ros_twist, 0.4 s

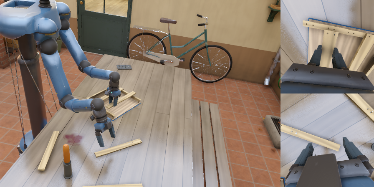R 468 -605 111, 29 -29 -91, -58 -81 7, 94. L 495 -192 78, 0 0 -100, -73 69 0, 34. Base. Camera 465 -1574 1065, 13 83 -54, 99 -9 12

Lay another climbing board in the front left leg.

right_twist: {linear: {x: 0.000, y: 0.000, z: 0.000}, angular: {x: 0.00, y: 0.00, z: 0.00}}
right_gripper: {position: 0.094}
left_twist: {linear: {x: -0.017, y: -0.017, z: -0.039}, angular: {x: 0.03, y: -0.03, z: 0.02}}
left_gripper: {position: 0.000}
cmd_vel: {linear: {x: 0.000, y: 0.000}, angular: {z: 0.000}}
